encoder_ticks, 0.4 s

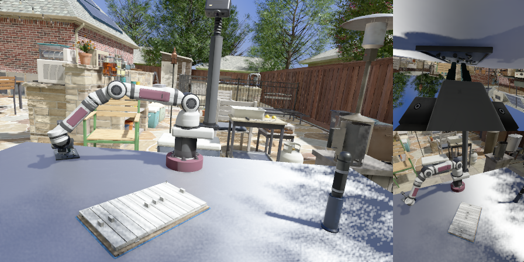R joints 70 77 60 -92 79 -70, -23 -560 22, -80 -32 -50, 38 -93 0, 11. Camera 1064 57 396, -98 -1 -21, -3 100 7
2849,2925,2731,996,2952,1251,11

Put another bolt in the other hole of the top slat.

2852,2863,2876,928,2860,1356,11
